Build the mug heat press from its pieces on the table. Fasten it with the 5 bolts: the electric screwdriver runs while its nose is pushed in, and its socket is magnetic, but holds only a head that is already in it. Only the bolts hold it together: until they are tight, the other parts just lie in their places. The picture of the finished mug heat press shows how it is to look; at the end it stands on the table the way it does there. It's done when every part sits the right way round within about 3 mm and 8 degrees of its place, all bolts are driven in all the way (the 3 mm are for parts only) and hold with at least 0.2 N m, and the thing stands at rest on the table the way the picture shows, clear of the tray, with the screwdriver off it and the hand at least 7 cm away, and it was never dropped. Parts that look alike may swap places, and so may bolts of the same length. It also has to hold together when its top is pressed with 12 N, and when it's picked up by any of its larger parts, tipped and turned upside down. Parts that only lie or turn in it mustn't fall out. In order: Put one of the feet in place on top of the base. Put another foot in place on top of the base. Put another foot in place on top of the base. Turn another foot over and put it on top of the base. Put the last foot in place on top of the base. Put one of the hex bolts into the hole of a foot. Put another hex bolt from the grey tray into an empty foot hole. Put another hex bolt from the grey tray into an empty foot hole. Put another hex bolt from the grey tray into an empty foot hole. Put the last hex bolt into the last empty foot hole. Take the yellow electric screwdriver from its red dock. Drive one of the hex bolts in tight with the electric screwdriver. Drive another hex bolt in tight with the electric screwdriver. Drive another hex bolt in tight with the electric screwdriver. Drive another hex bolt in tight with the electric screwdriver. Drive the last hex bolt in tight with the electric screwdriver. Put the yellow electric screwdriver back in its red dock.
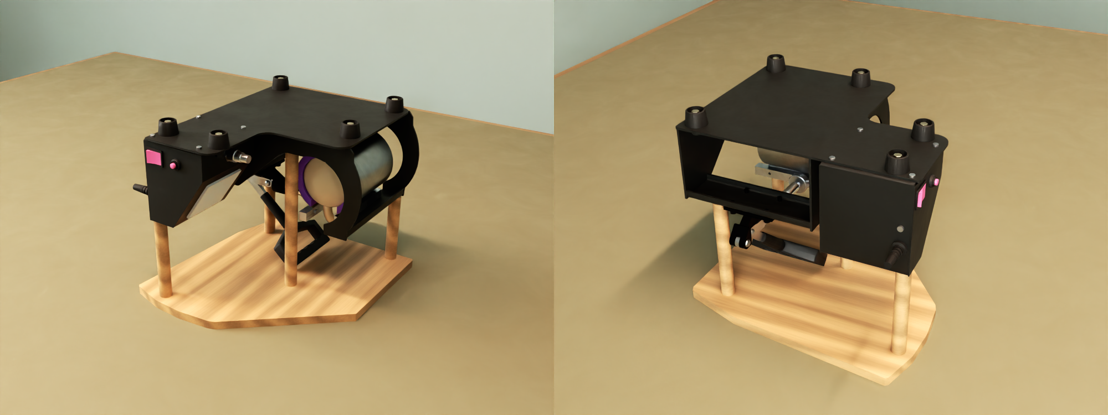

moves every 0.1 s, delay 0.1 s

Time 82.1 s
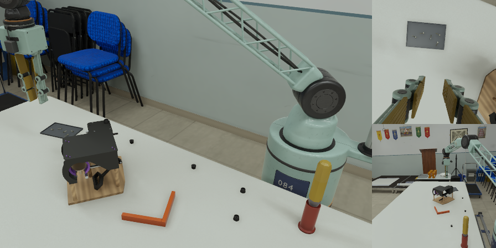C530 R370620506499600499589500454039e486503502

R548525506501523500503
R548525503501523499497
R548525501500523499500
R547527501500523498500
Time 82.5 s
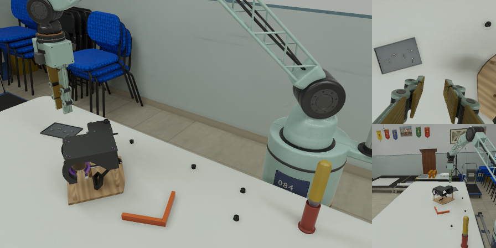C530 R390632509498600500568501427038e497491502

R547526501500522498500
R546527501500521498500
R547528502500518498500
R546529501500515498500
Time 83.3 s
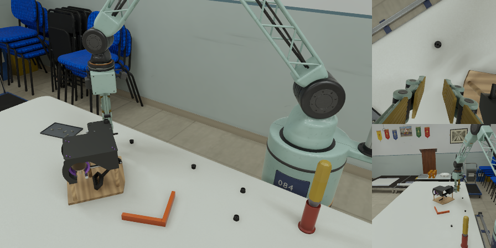C530 R427656510498600500527501404038e506483504

R504511500
hold
R500500500
hold
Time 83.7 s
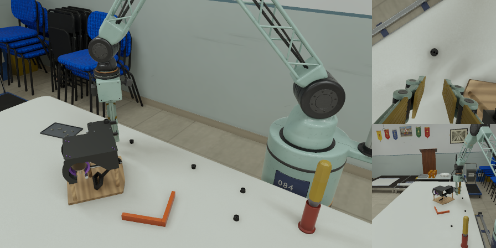C530 R429660510499600501527501404038e504484504

hold
hold
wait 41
R503501501500500501503
R509502504499500503503
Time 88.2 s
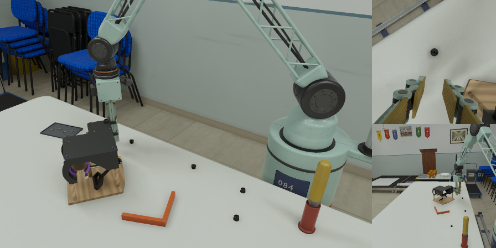C530 R429660510499600501528501404040e504484504

R515503506498500505492
R519504508497500508500
R521505508497500509489
R522504509498501509500
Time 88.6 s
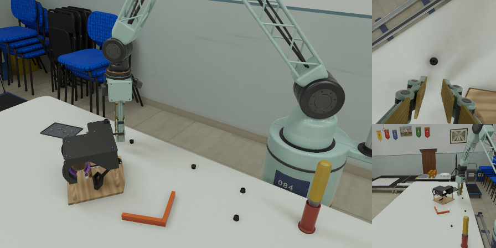C530 R436662513489599497528500404028e510479508

R522505509498500507500
R523505510499500503500
R520507509
R514511506
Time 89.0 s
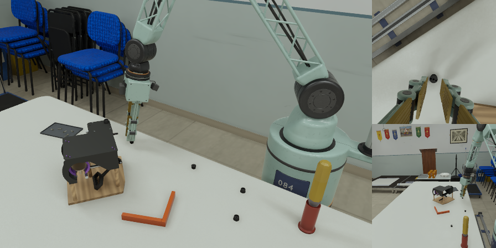C530 R445664517482598495527500404028e515476512

R509513504
R503510501
R501506500
hold
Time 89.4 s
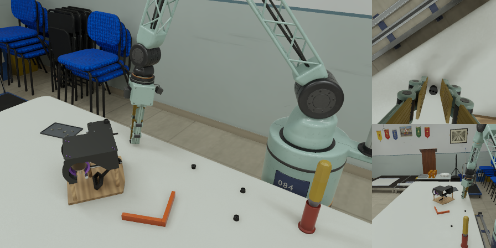C530 R448668518483598495527500404028e512478513

R500502499
hold
hold
hold
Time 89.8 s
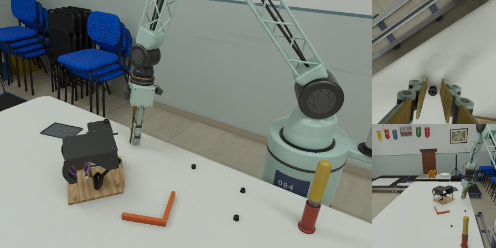C530 R448669518483598495527500404028e512479513

hold
R500500500500500500486
hold
hold
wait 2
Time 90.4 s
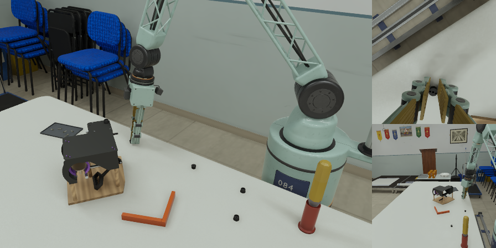C530 R448669518483598495527500404017e512479513

hold
R500500500500500500496
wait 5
R499499500500500499500
R498499499501500496500
R498498499502500492500
R498498499503500488500
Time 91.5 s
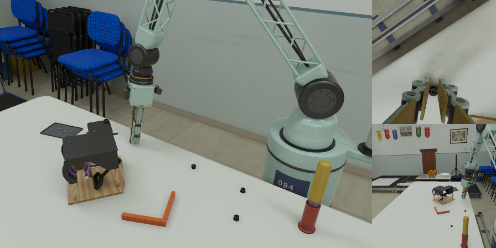C530 R447668518487599496527500404017e511479512

R496498500505500483500
R494498499507500478500
R492498499508500477500
R491499499507500479500
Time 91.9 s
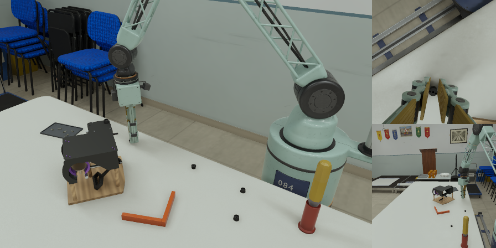C530 R446667517512599503527499404017e501488507

R492501498505500486500
R493503497
R495504497499499506500
R497506499495499516500
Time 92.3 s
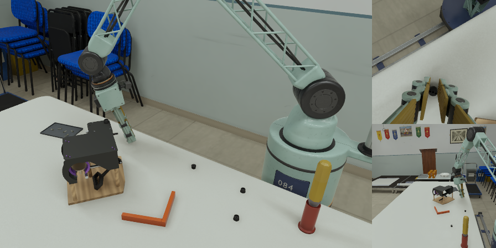C530 R442667517528596509527501404017e494494504

R499506500493500523500
R501506500492500524500
R502504500495500516500
R501502501498501504500
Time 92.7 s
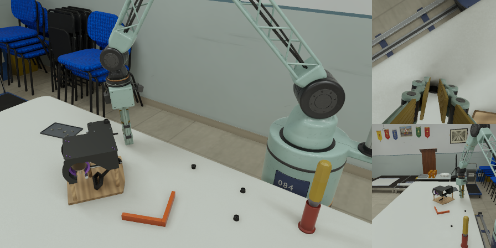C530 R442669516497600500528501404017e506483509

R497501499501501490500
R496498499505500480500
R494497499507499475500
R494497499508500473500
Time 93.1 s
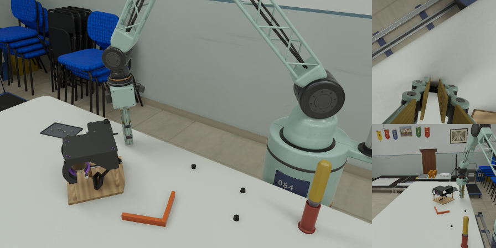C530 R441668516512599503527500404017e497491506

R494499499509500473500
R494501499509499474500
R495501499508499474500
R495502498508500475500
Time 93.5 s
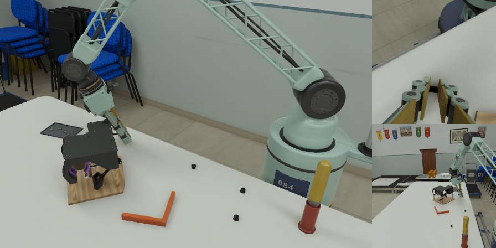C530 R438667516547587514528500404017e478512500

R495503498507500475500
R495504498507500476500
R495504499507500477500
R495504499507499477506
